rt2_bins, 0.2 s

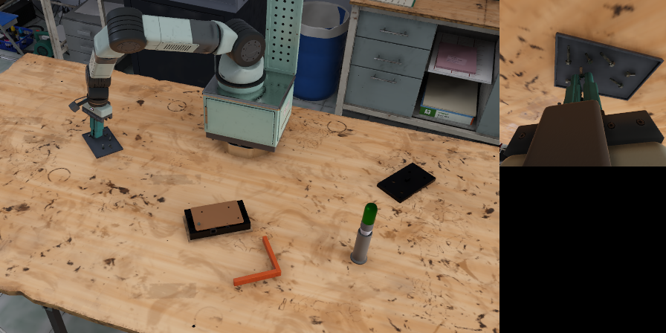R 167 -501 31, 11 -14 -98, 29 95 -10, 8. Camera 1398 423 1161, -72 -21 -66, -30 95 3

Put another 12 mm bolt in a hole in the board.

0 143 152 139 123 111 156 255
